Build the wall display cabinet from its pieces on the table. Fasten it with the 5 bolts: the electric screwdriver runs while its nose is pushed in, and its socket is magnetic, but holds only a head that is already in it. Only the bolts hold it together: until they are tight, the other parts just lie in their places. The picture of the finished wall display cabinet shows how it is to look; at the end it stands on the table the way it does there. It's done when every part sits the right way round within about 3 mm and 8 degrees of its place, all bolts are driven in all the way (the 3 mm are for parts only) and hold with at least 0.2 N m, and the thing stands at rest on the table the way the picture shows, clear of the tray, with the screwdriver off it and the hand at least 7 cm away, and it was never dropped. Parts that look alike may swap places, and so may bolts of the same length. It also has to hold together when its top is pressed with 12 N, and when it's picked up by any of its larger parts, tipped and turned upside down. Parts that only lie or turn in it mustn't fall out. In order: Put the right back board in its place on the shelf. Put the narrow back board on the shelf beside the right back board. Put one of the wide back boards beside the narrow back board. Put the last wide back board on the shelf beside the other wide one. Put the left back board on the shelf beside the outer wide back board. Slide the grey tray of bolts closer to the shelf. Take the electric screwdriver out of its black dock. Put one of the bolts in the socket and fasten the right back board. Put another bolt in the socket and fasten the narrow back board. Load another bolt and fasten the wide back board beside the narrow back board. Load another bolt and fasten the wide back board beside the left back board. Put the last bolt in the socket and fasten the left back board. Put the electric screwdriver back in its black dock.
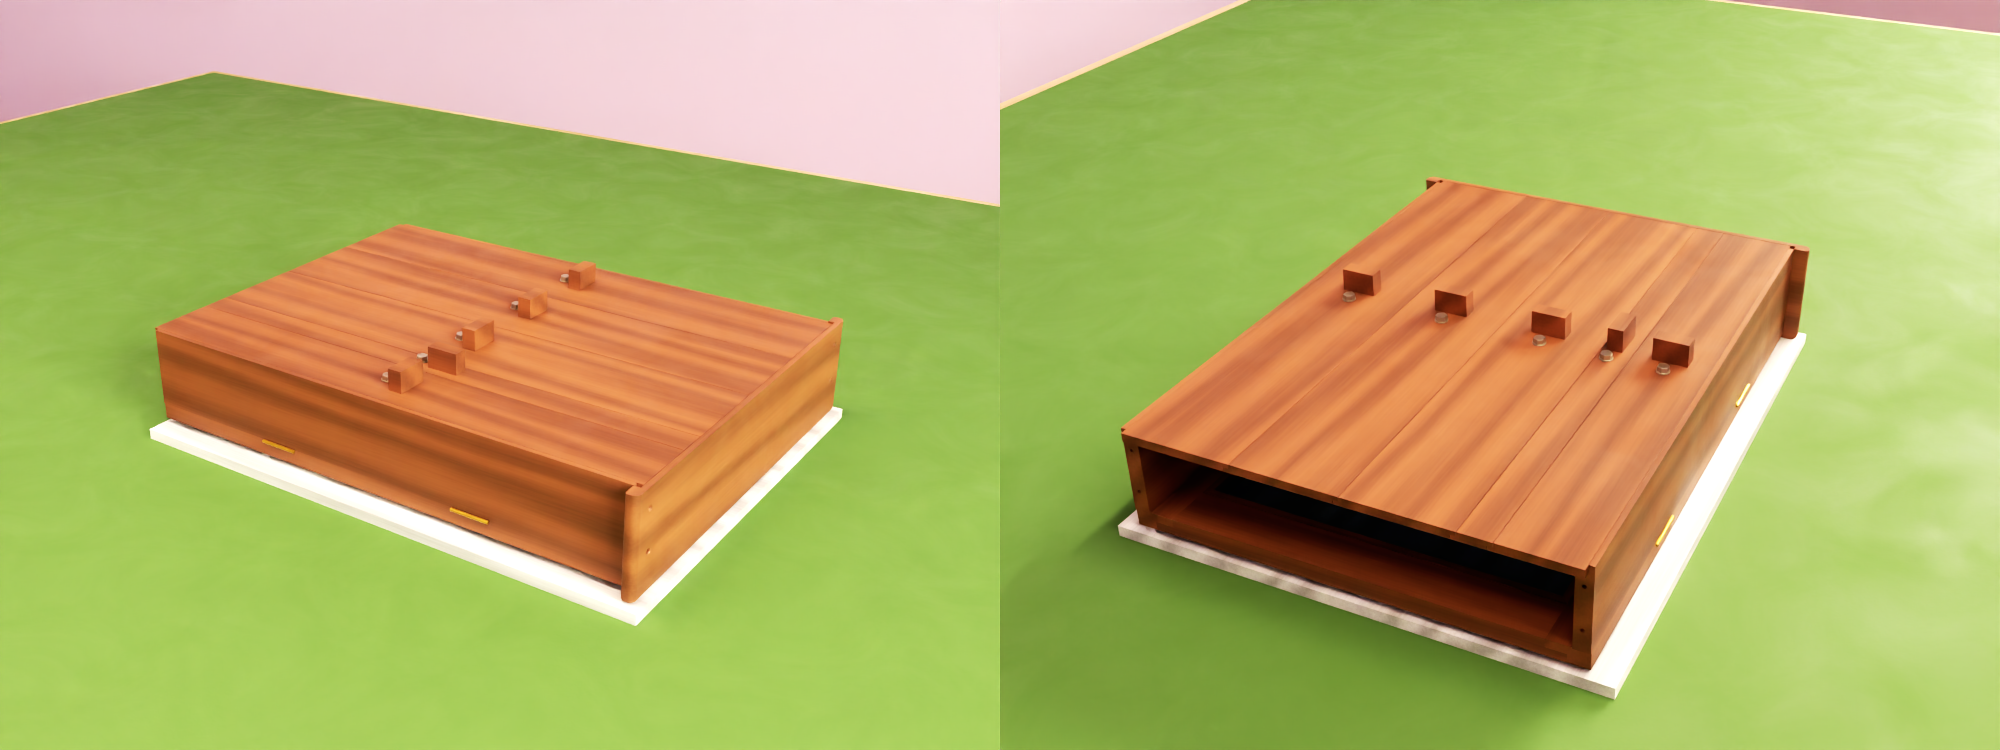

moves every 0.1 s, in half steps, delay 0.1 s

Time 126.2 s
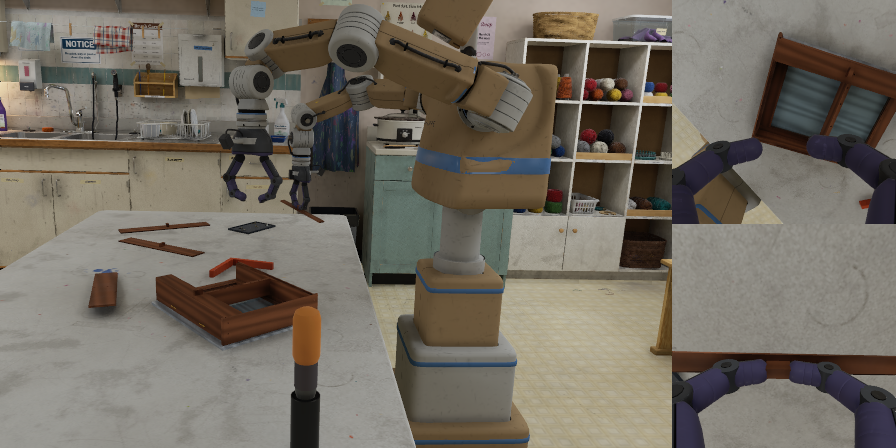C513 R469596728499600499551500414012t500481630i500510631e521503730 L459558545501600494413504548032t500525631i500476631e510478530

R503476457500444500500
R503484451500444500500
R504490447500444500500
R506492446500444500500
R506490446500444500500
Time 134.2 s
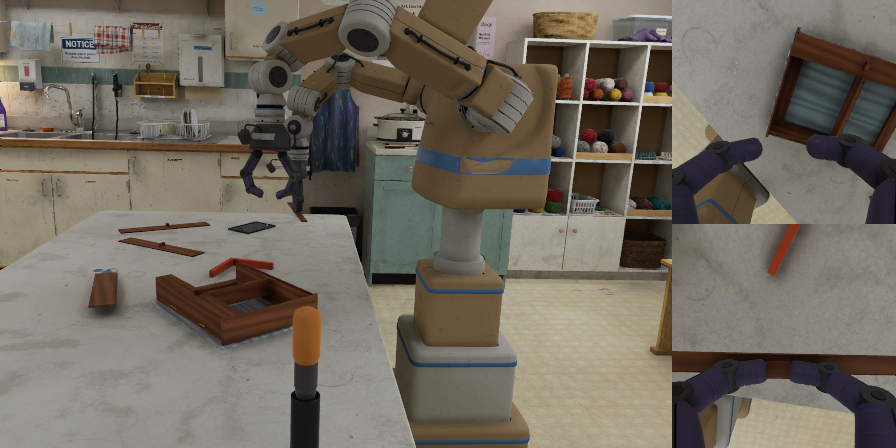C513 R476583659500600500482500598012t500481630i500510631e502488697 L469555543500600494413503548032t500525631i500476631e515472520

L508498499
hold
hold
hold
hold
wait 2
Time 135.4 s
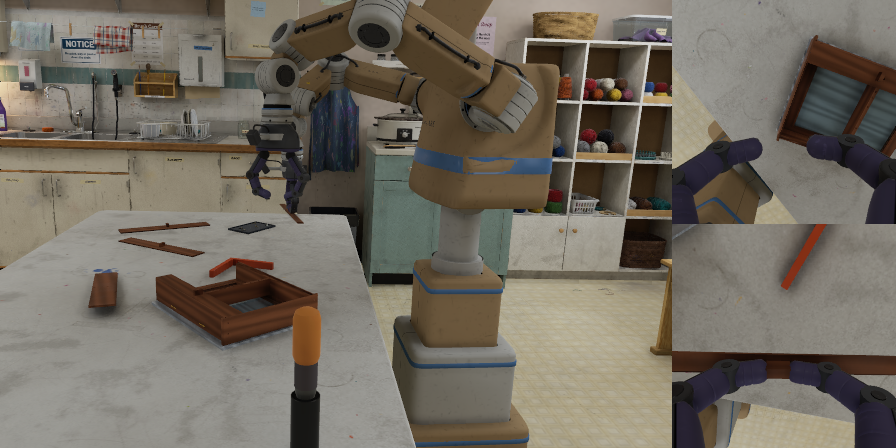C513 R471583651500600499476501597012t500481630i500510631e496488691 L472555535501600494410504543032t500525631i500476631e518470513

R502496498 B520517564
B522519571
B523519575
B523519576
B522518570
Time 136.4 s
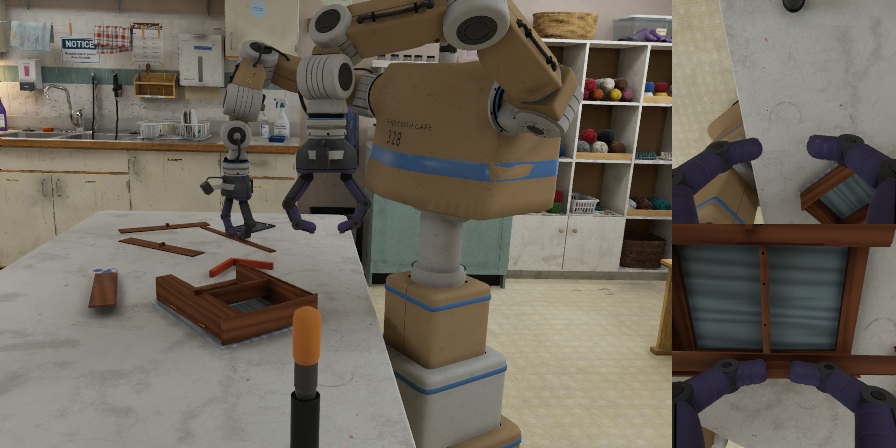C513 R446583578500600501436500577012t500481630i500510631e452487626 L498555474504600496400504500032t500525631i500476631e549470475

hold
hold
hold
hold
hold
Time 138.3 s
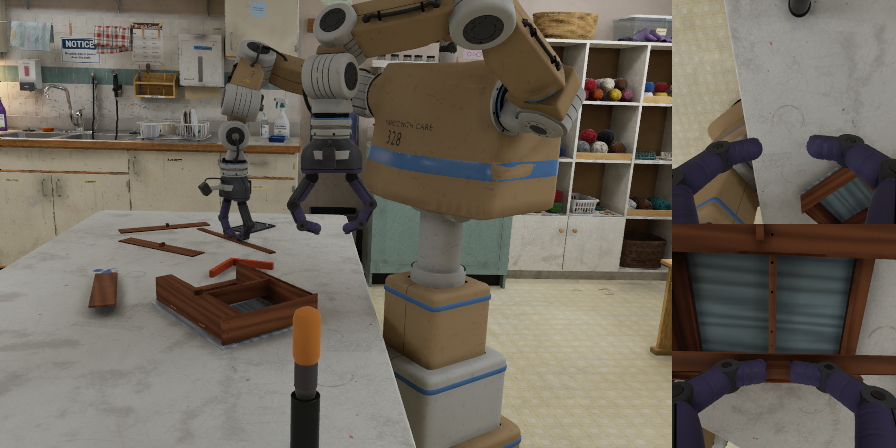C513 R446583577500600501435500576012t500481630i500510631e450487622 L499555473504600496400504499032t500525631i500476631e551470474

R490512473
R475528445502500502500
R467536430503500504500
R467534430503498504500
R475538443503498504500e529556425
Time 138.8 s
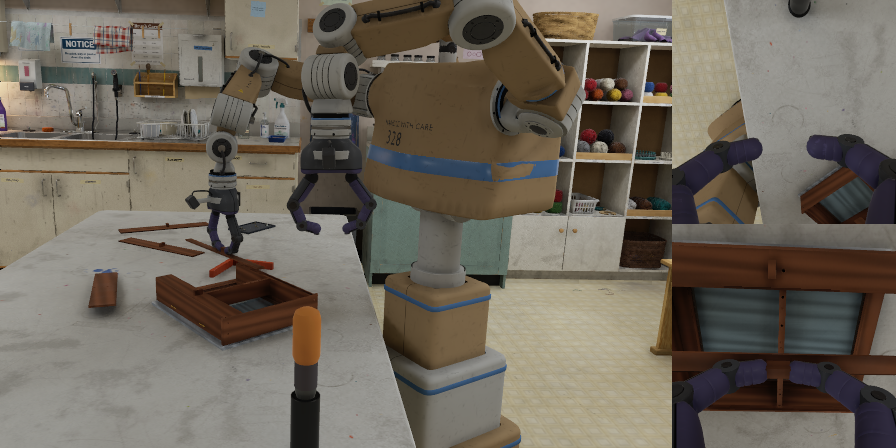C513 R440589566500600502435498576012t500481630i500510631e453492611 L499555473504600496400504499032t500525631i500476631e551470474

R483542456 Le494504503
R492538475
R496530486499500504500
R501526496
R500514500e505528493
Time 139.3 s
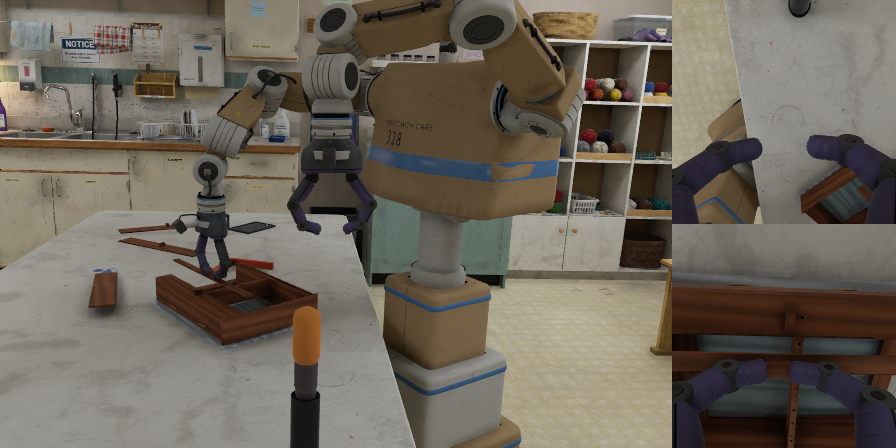C513 R437599557498600504435496576012t500481630i500510631e459504597 L499555473504600496400504499032t500525631i500476631e551470474

R498508502
R499506504
R501500504
hold
hold
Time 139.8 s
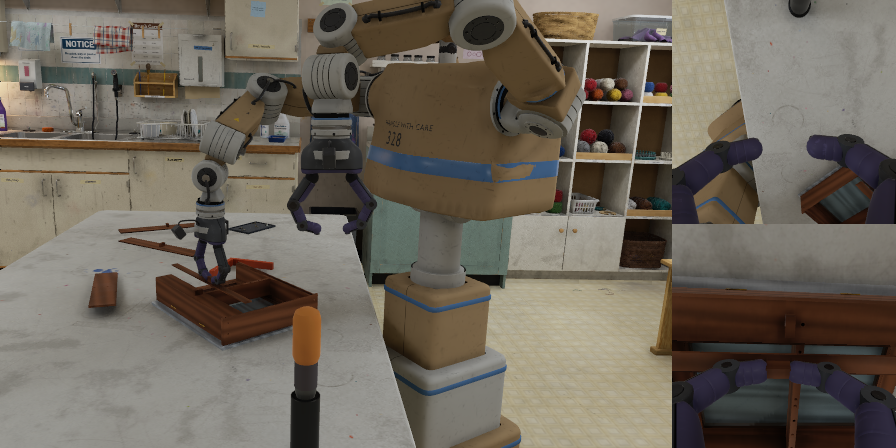C513 R436602557498600503435496576012t500481630i500510631e459507596 L499555473504600496400504499032t500525631i500476631e551471474

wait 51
R503498504
R501506506
R501512508
R501514508
R501514508
R501510506
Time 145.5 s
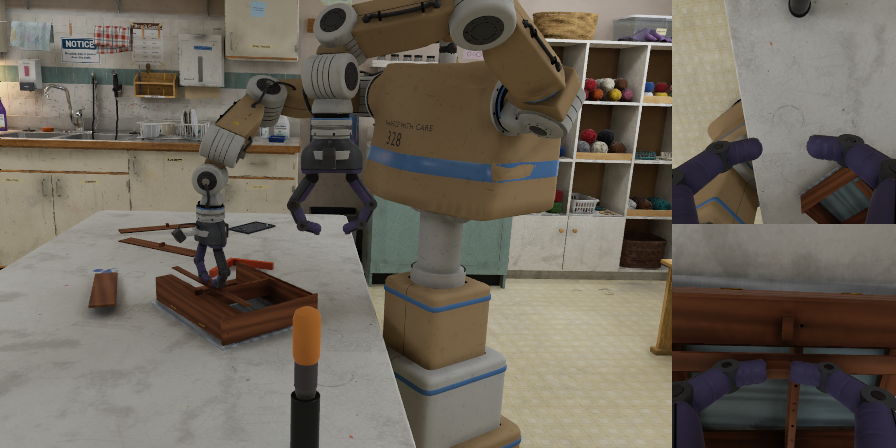C513 R436604558498600503435496576012t500481630i500510631e459509596 L499555473504600496400504499032t500525631i500476631e551471474

R501508504
hold
hold
hold
hold
hold
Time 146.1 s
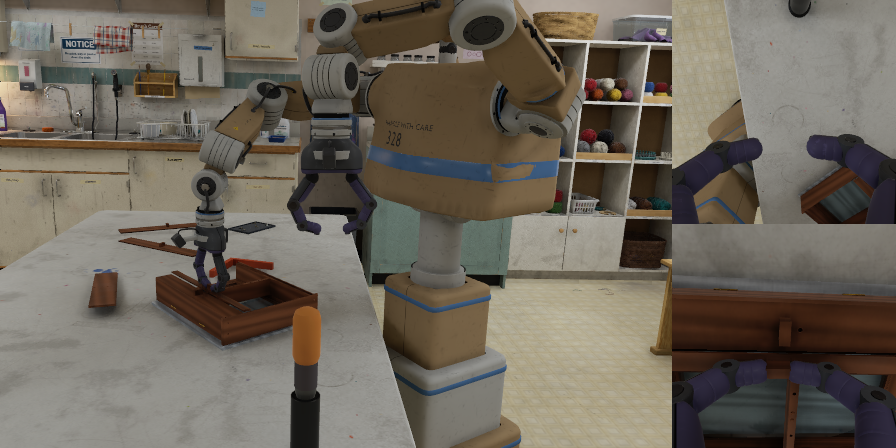C513 R435607558498600503435496576012t500481630i500510631e460511596 L499555473504600496400504499032t500525631i500476631e551471474

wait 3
R503498504t500514492i500477482
Rt500511495i500482487
R503500506t500508497i500485490
Rt500507497i500487491
Rt500506498i500489493
R502498502t500505498i500490494
R502500502i500491494
R502500502t500504498i500492495
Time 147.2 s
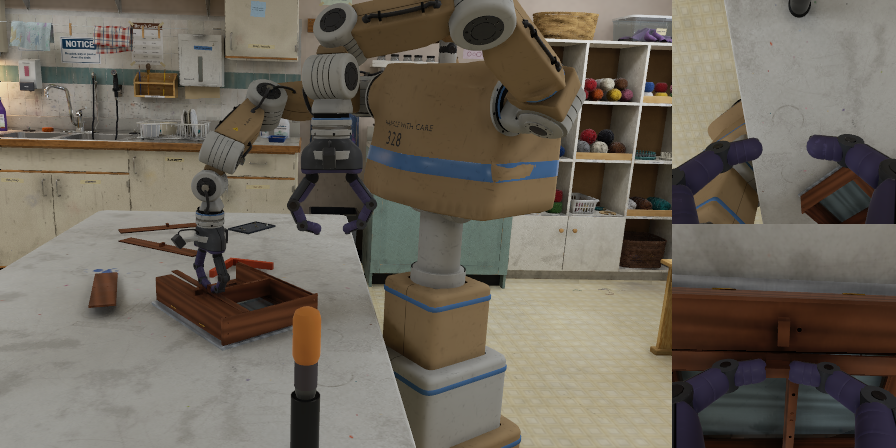C513 R435607558498600503435496576012t500480631i500509631e460511596 L499555473504600496400504499032t500525631i500476631e551471474

hold
R500498502
R500498500i500493496
R500498500
Rt500504499
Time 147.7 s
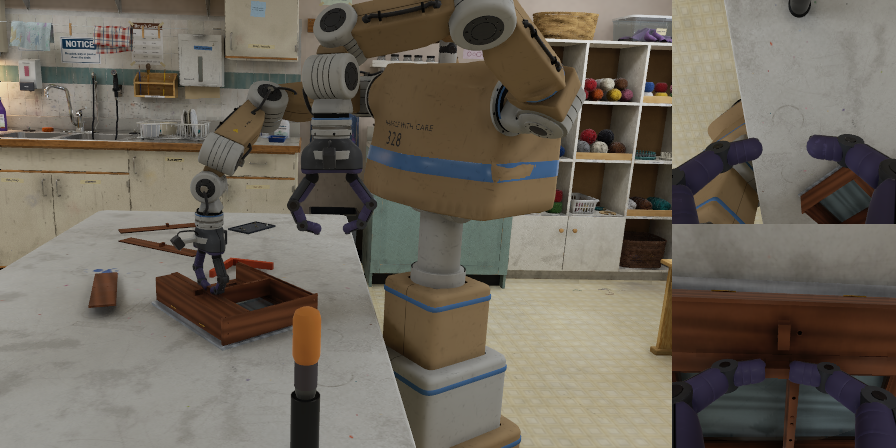C513 R435608558498600503435496576013t500480630i500510631e460512596 L499555473504600496400504499032t500525631i500476631e551471474

R502500500
hold
R502500500t500503499
hold
R504500499
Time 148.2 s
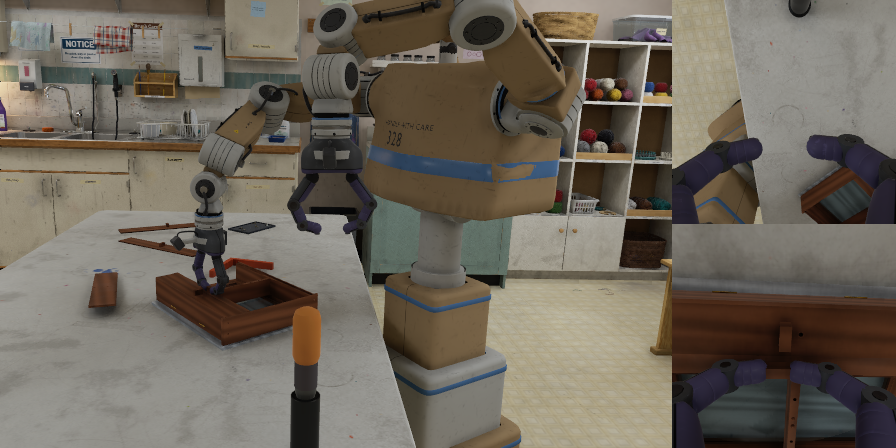C513 R435608557498600503435496576013t500481630i500510631e461512595 L499555473504600496400504499032t500525631i500476631e551471474

hold
R504498497
R504498499
R504500499
hold
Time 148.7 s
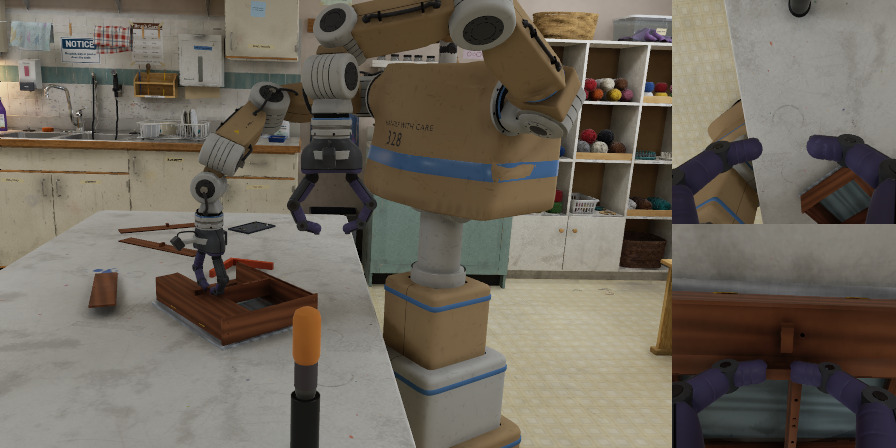C513 R435608557498600503435496576013t500481630i500510631e461512595 L499555473504600496400504499032t500525631i500476631e551471474

hold
hold
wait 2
Re507500491
hold
Rt500502500
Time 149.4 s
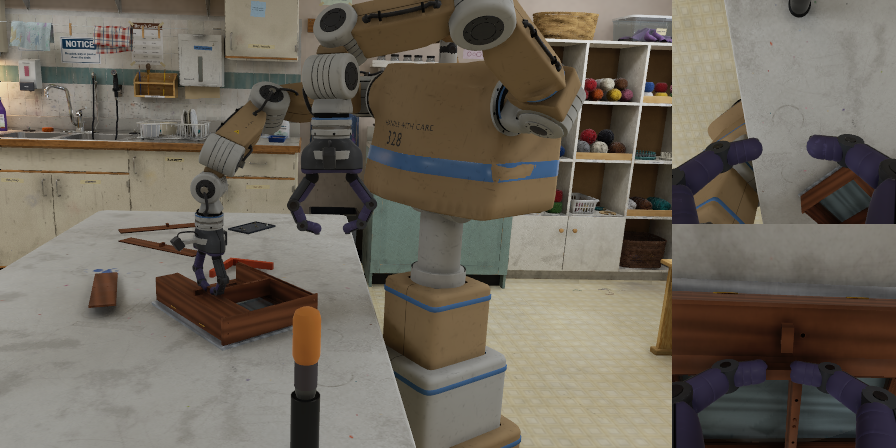C513 R435608557498600503435496576013t500481630i500510631e461512595 L499555473504600496400504499032t500525631i500476631e551471474

hold
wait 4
Rt500501500i500496498
R502496500t500501500i500499500
R502494498t500498500i500502500
Rt500495500i500504500
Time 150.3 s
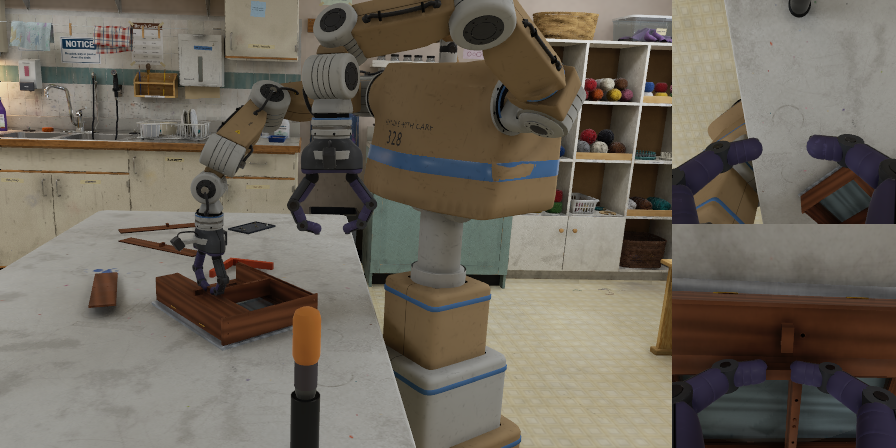C513 R435608557498600503435496576014t500481630i500511631e461511594 L499555473504600496400504499032t500525631i500476631e551470474

R504494499t500489500i500514499e507512493
R504492501t500490500i500519498
R503486506t500496500i500514499
R503478506i500506500
R503466506e496488503
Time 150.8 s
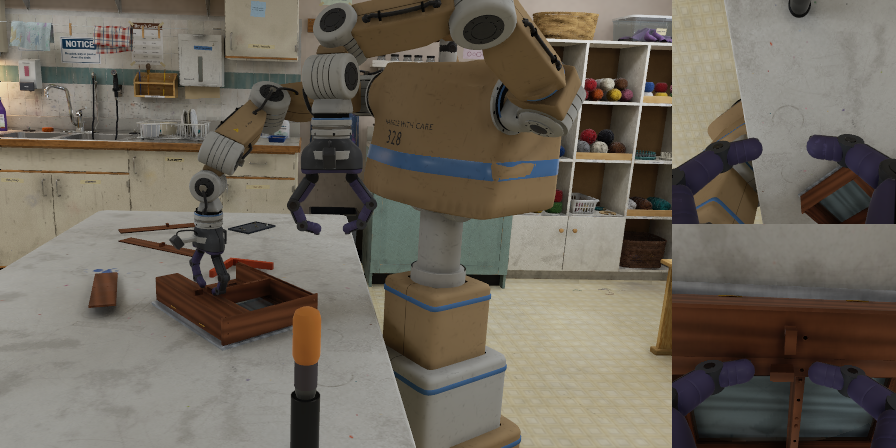C513 R435606556498600503435496575041t500470630i500528630e461512594 L499555473504600496400504499032t500525631i500476631e551470474

R503452508i500499500
R504446510
R503444508
R505456505
hold
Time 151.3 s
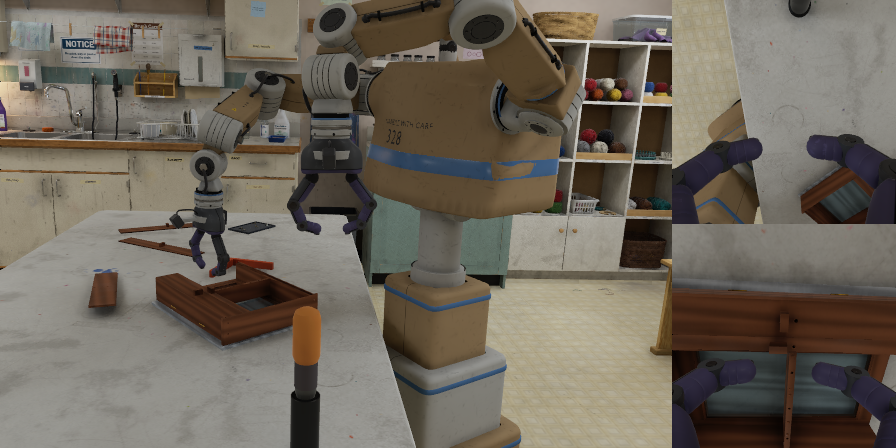C513 R435595557497600503435496576041t500471630i500528631e458504598 L499555473504600496400504499032t500525631i500476631e551470473

R503492504
hold
hold
hold
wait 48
R505482505 L504482501
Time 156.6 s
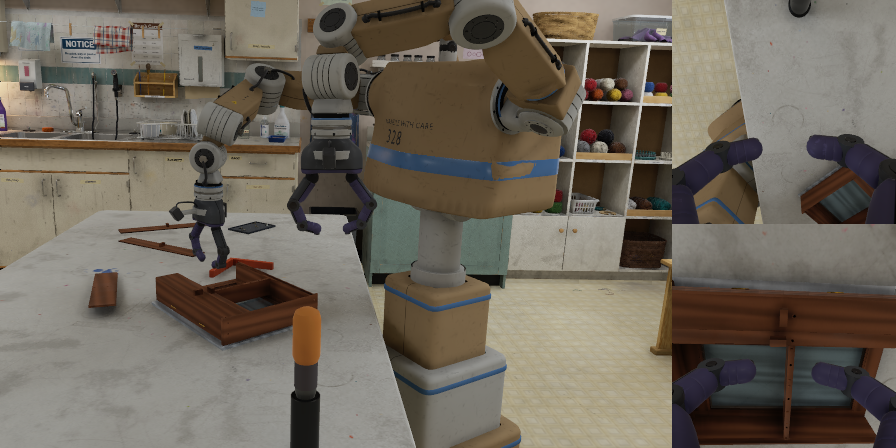C513 R435592557498600503435496576041t500471630i500528631e458502598 L499555473504600496400504499032t500525631i500476631e551470473

R507456509 L505456503
R513438518 L511438506e510462525
R521434533 L522436509
R527438544 L534442511
R531446554e486452553 L543450514e535462507
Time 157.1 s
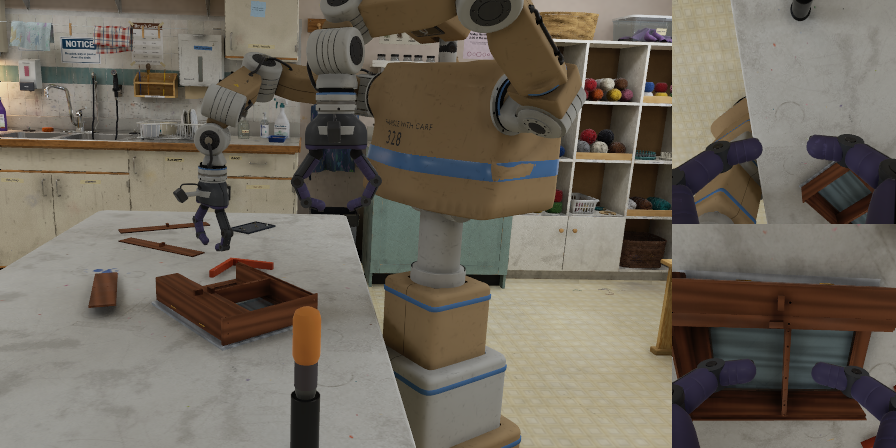C513 R437582560497600503435496576040t500471630i500528631e455494605 L501544473504600496400503499032t500525631i500476631e555463476

R527462546 L538464510
R516482526 L521482507
hold
hold
L502498502
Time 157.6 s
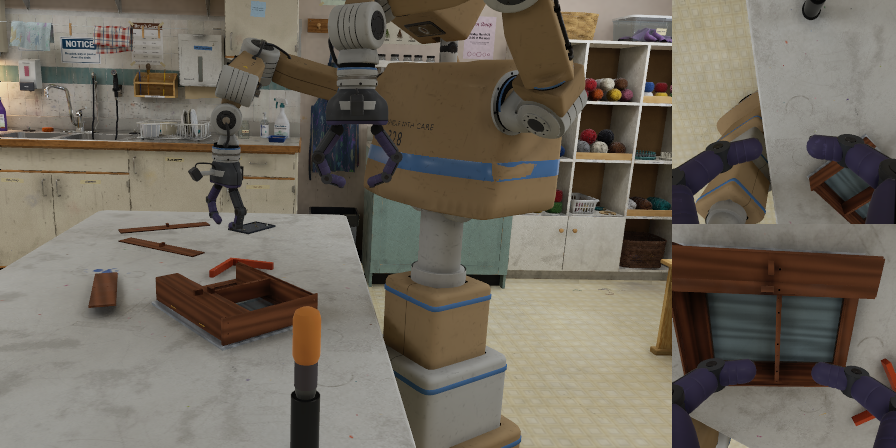C513 R442574569497600503435496576040t500471630i500528631e453487614 L508537475504600496400504499032t500525631i500476631e561457477

hold
hold
hold
hold
B497497503
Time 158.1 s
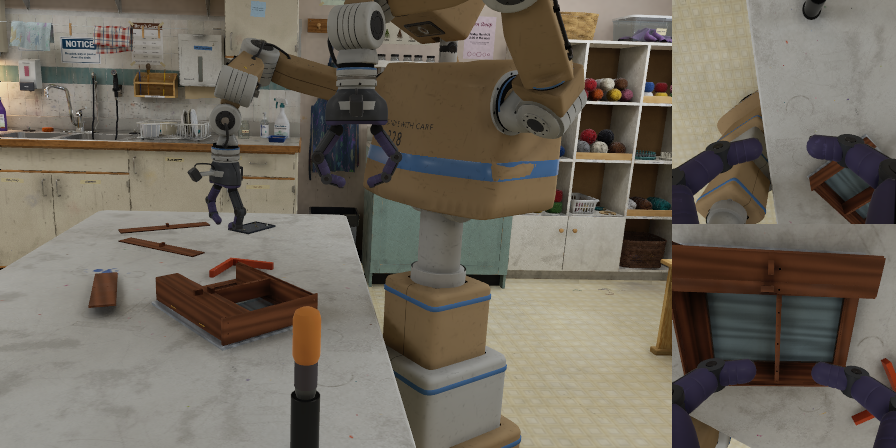C513 R442574569498600503435496576040t500471630i500528631e453487614 L508537475504600496400504499032t500525631i500476631e561457477

B492493508
B486487513
R505496505 B481481518
B475476524
B470471529
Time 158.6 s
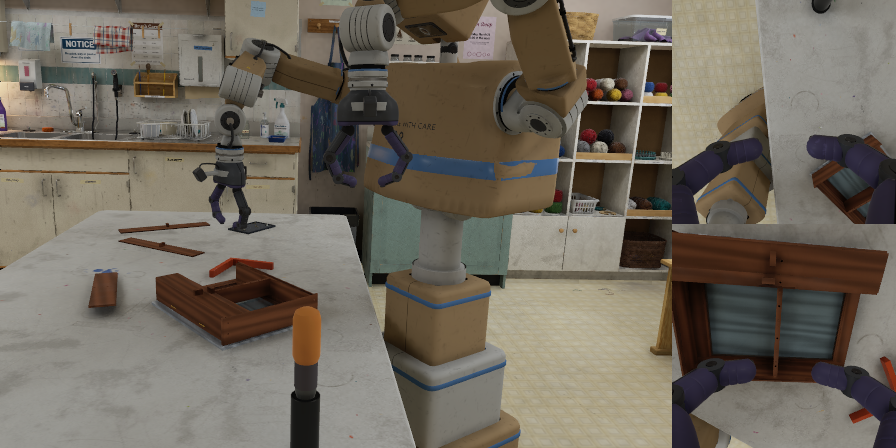C513 R444574571497600503432496573040t500471630i500528631e453486618 L514537480504600496400504495032t500525631i500476631e567457484

B466467533
B463463536
B459459540
B455455544
B453453546
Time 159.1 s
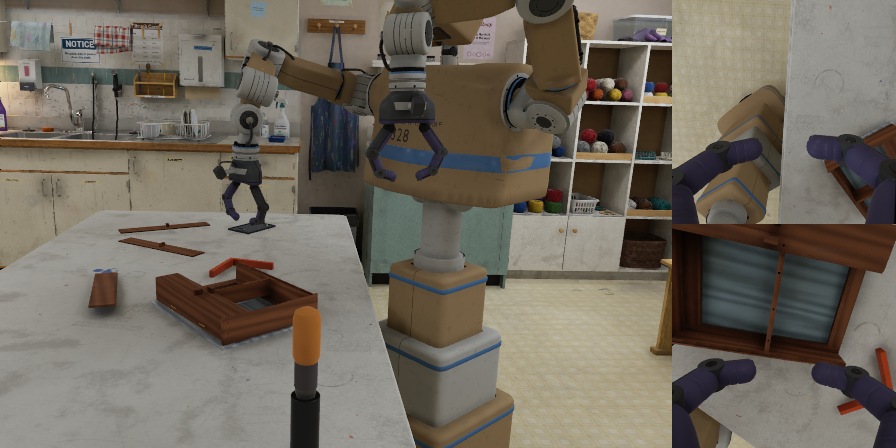C513 R451574582497600503423496564040t500471630i500528631e454487629 L531537500504600497402504483032t500525631i500476631e584457510

B453453546
B451451548
B451451547
B452452547
B454453546
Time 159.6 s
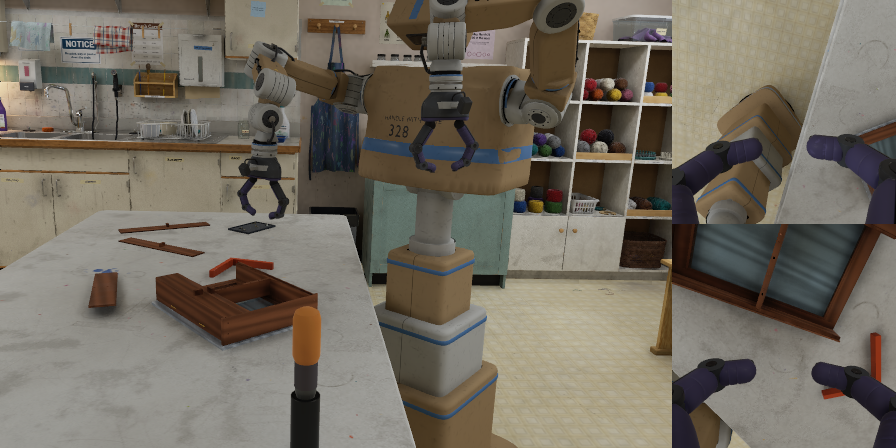C513 R459574598497600502414496550040t500471630i500528631e454487645 L552537532505600497406504466032t500525631i500476631e602457551

B455454544
B458458541
B461461538
B464465534
B468469531
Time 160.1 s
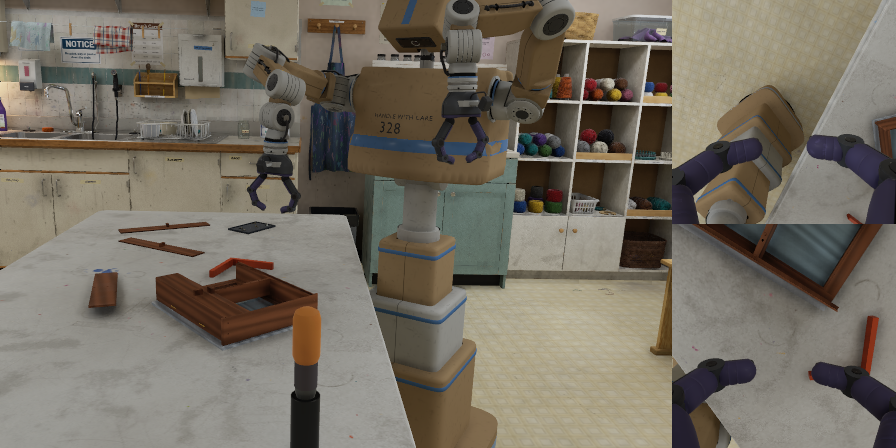C513 R463574614496600502407496536040t500471630i500528631e451487659 L565537563505600498412504452032t500525631i500476631e611457589

B474474525
B478478521
B484484516
B490490510
hold
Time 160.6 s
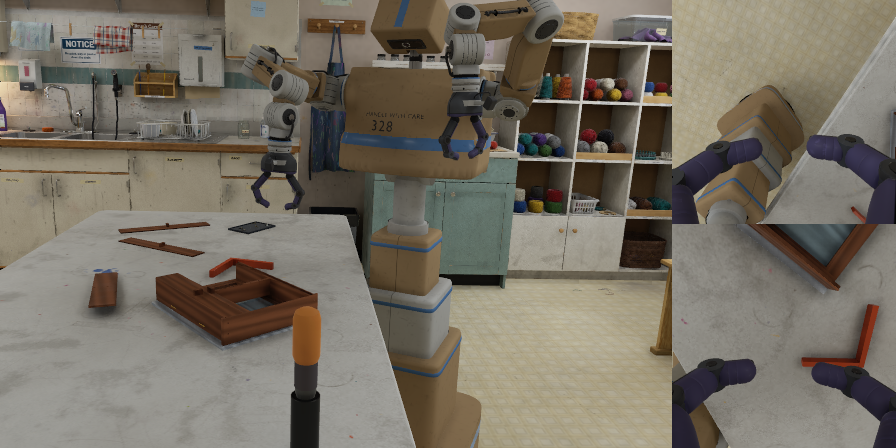C513 R464574624496600501404496527040t500471630i500528631e448487667 L570537582506600498417504444032t500525631i500476631e614457612

hold
hold
hold
hold
hold
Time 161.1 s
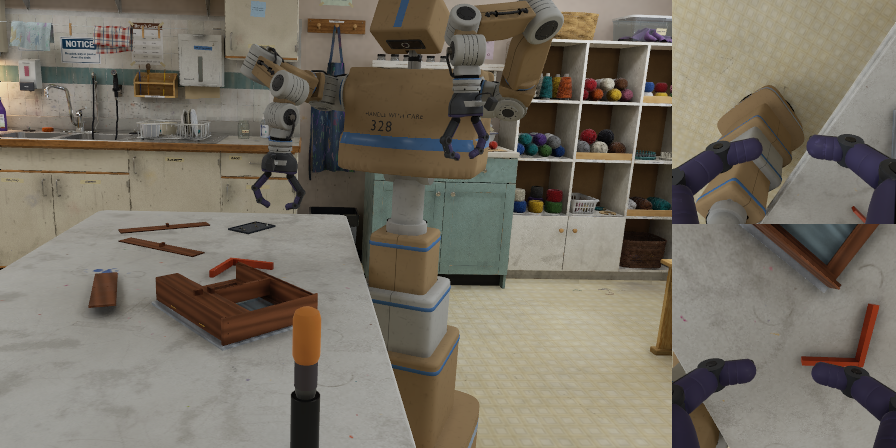C513 R464574624496600502404496527040t500471630i500528631e448487668 L571537583506600499417504444032t500525631i500476631e614457614

hold
hold
hold
hold
hold
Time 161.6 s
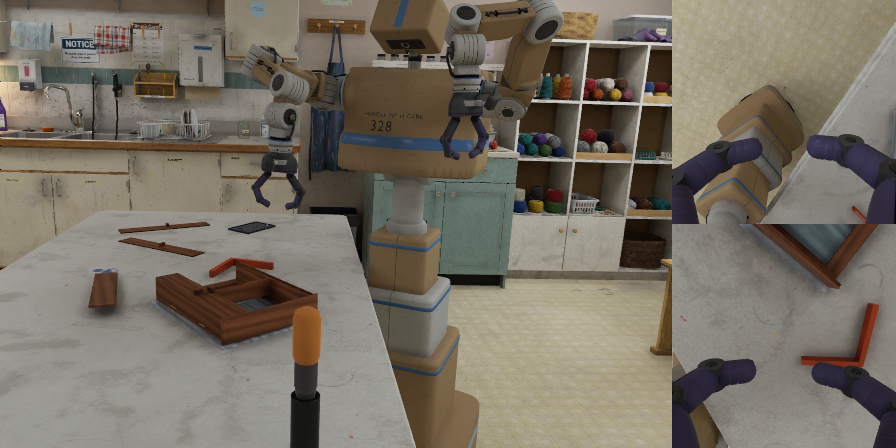C513 R464574624496600501404496527040t500471630i500528631e448487668 L571537583506600499417504444032t500525631i500476631e614457614

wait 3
R500500502 L500500502
R500512502e501522496 L500512502e496526488
R501528504e499544496 L501528504e497552482
R503544504e497560496 L503544504e499570482
R501550504e497566496 L502552502e498576484
R500554502e497570496 L502556502e496572488
